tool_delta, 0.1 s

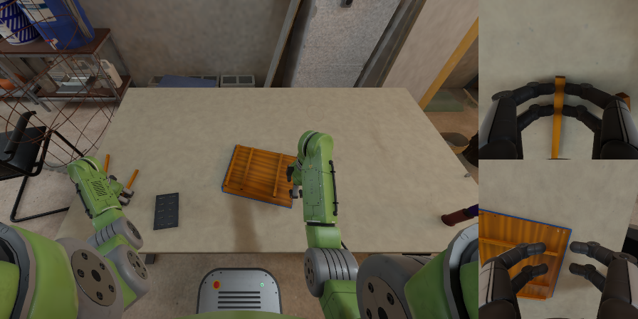R 211 690 338, 0 100 -1, -1 -1 -100, 32, tips 18 -24 130, 18 24 131, -18 24 130, -18 -24 131. L -505 816 337, 0 100 -1, -99 0 14, 9, tips 18 14 129, 18 -11 128, -18 -12 128, -18 13 128. Base. Head 0 56. Camera 1572, 0 83 56, 100 0 0

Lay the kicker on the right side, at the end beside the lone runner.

R499499500500500500500t500500500i500500500m500501500r500500500 L500500498500500500491t500497498i500506497m500506497r500493498 B500500500
